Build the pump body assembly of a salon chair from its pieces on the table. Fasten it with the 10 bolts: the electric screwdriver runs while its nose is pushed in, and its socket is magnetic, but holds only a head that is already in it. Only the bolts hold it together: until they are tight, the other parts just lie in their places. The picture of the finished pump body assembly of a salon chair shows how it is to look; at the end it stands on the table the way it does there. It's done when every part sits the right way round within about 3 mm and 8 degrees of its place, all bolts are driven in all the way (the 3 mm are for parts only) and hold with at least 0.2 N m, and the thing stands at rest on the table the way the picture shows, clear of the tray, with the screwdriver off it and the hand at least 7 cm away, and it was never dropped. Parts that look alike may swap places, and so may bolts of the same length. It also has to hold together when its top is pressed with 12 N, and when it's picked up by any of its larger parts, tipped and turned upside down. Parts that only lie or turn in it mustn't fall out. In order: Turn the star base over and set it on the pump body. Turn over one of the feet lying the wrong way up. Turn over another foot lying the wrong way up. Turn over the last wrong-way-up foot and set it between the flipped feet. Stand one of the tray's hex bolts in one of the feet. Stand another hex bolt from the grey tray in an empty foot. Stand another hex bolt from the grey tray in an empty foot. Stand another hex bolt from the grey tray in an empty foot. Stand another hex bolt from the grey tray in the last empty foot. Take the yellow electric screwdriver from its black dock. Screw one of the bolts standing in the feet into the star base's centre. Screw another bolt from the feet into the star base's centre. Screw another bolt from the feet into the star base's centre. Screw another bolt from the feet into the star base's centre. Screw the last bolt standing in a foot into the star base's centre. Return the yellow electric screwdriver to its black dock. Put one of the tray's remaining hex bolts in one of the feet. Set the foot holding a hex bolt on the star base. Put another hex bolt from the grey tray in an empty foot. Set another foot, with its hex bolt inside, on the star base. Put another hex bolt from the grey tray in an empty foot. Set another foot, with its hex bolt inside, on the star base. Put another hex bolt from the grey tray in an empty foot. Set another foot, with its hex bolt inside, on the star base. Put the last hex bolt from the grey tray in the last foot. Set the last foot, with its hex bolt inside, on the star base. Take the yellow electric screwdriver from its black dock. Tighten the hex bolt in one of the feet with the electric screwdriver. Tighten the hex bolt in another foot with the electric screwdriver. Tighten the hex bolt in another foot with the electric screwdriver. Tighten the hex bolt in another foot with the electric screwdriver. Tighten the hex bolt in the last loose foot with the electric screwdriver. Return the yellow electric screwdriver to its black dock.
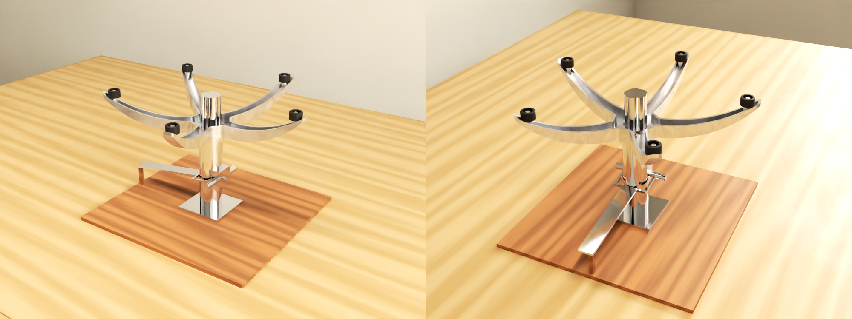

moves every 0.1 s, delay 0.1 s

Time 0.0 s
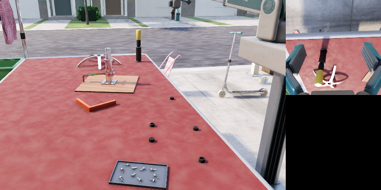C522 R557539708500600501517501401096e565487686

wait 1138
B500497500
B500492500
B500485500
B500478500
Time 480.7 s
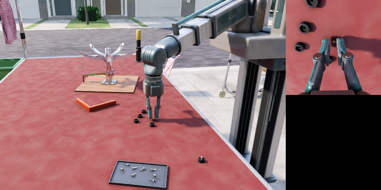C522 R512607475501600499598499519012e529545491

R497500500499455500500
R498500500499456500500
R498500500499456500500
R498500500499456500500
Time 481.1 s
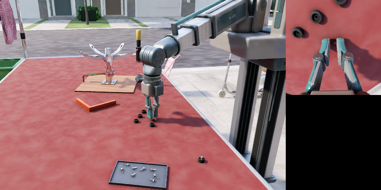C522 R511607475501600499574500567012e528545490

R498500501499457500500
R498500501500467500500
hold
hold
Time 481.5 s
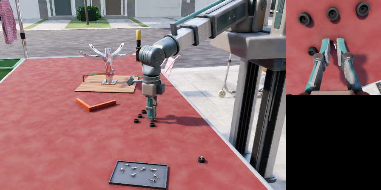C522 R510607475501600499542500591012e527545491

hold
hold
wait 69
R500501500500499500503
R500502501499497500500
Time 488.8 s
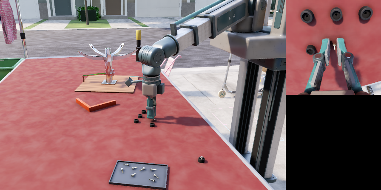C522 R510607475501600500535500594012e527545490

R499503501499496500500
R499505501499496500494
R499507501
R500508500
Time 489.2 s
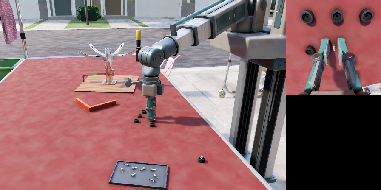C522 R510609476501600499532501595011e527547491

R500507500
R500505500
R500503501
R500502501500500500490
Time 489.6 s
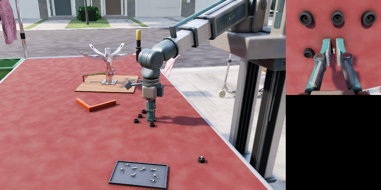C522 R510610476501600499531501595010e527548491

hold
hold
hold
hold
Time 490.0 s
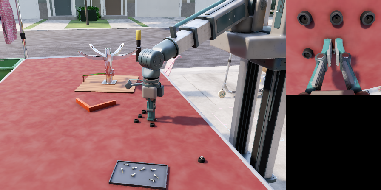C522 R510610476501600499531501595006e527548491

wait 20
R499501499
R498494498503501503500
R497487497507501508500
R495483496513502516500
R494483496519502523500
R493487495521503529500
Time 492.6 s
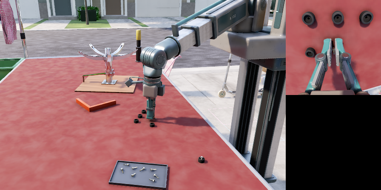C522 R509607475491599507533496594006e532545485

R492489494522503533500
R492490493520502536500
R492490492518500538500
R491490491515499539500
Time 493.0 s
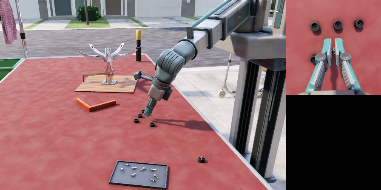C522 R507604473459586530539487591006e546550473

R491491491512497540500
R490492491510495540500
R489494491508493540500
R487498492506492537500
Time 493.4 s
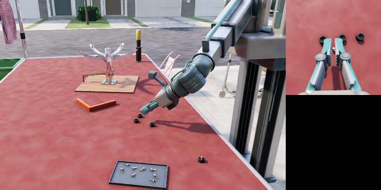C522 R505601470426556537541493591006e559563468

R485503493504491533500
R485508497503493523500
R487511500
R491509502
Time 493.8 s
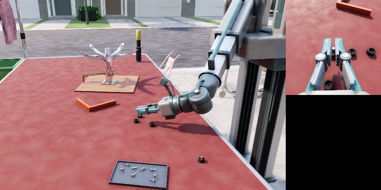C522 R501602468410528533534501594006e562575468

hold
hold
hold
hold
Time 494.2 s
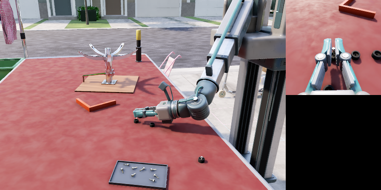C522 R499605469408524532533502594006e561579469

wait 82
R499501500
R499503500
R499505500
R499506499
R500506499
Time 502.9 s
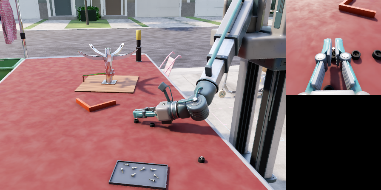C522 R498606469408524532533502594006e560580469

hold
R500503500
hold
hold
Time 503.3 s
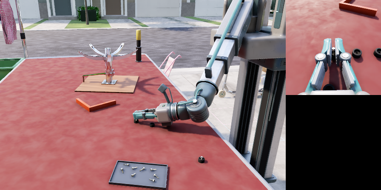C522 R498607469408524532533502594006e560581469

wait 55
R500501500
R499502500
hold
R500502500
R500502500
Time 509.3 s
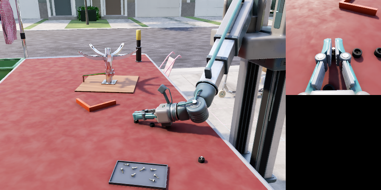C522 R498608469408524532533502594006e560582469

hold
hold
R500501500
hold
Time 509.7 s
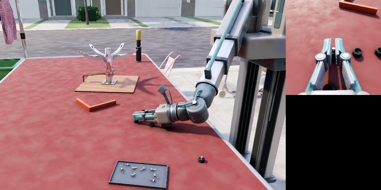C522 R498608469408524532533502594006e560582469

hold
R500500500
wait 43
R500500500500500500514
hold
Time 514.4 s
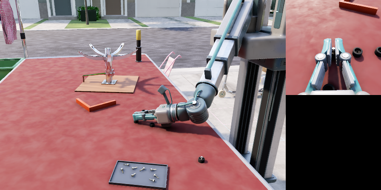C522 R498608469408524532533502594006e560582469

hold
hold
hold
R501498500
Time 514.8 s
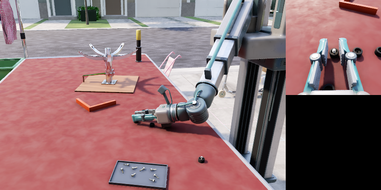C522 R498608469408524532533502594020e560582469

R503495500
R505491499
R506488498
R505489498
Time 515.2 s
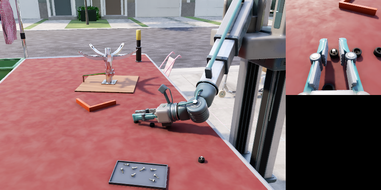C522 R499607469408524532533502594020e561581469

hold
hold
hold
hold
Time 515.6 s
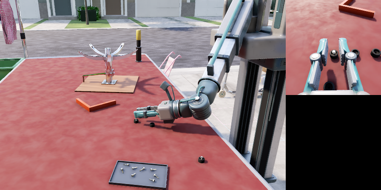C522 R500604468408524532533502594020e562579469

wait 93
R500499497499500500497
R500494491496501500500
R499491481491503499500
R498491469484506498500
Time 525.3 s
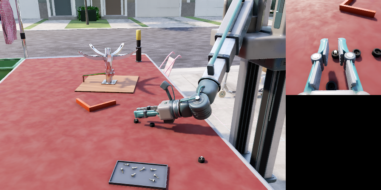C522 R500603467408525531533504594017e562578468

R497494459477510496500
R497497453471514494500
R497500453467517492500
R498501455465519491500
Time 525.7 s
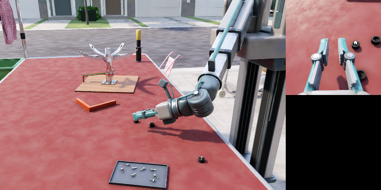C522 R500601454414538534544525586017e559571457

R498501457465521491500
R498501458465523490500
R498502458466525489500
R498502459467526487500
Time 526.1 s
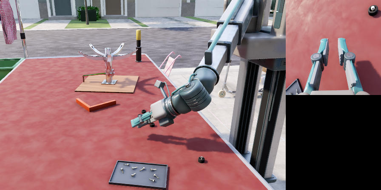C522 R499602439429562533568549554017e549559441

R499502459468527487500
R499501458469528486500
R499502457471529485500
R499502456472530484500
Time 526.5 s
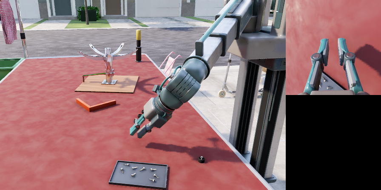C522 R499602426450582527586549513017e538551431

R498503455474530483500
R498502453475531482500
R499502451477530481500
R499502450480529481500
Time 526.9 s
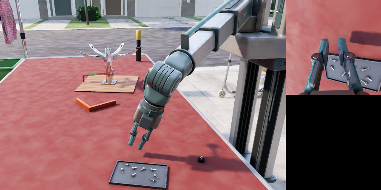C522 R498603413471594517592532476017e529546425

R498504450483525482500
R498506453487521484500
R497508458490516487500
R498510469494510491500
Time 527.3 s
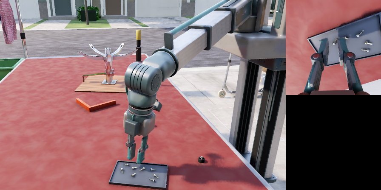C522 R498604398493600504585508448017e516544416

R499511480496506495500
R500509490
hold
hold
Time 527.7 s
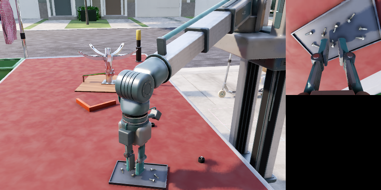C522 R497607391499600500581501442017e511547411

hold
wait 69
R499500500500499500493
R498501500500498500500
R497502499500496500500
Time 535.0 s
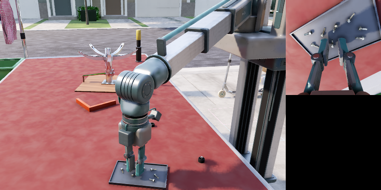C522 R497607391499600500582500442015e511547411

R497504499
R498506500
R499507500
R500507500
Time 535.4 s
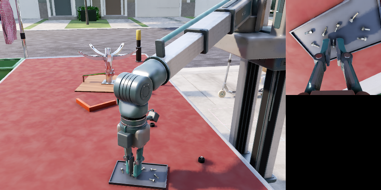C522 R496608391500600500583500445010e510548411

R500505500
R500504500
R500502500500500500490
hold
hold
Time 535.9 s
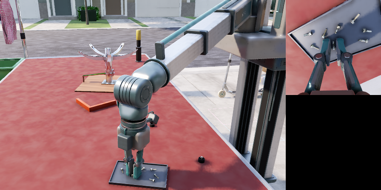C522 R496610391499600500583500445010e510550411

hold
hold
hold
hold
